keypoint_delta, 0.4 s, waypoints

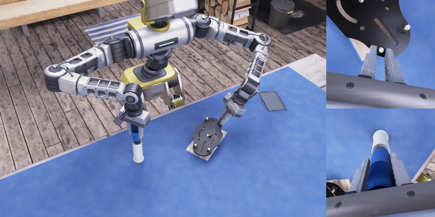R -109 931 866, 0 100 0, -90 0 44, 34. L 271 1028 1040, -47 88 -10, -28 -4 96, 15. Base. Camera 1854, 0 68 74, 100 0 0

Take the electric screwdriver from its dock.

R501438501469501513529501483 L499499501502501499502501499 B500500501
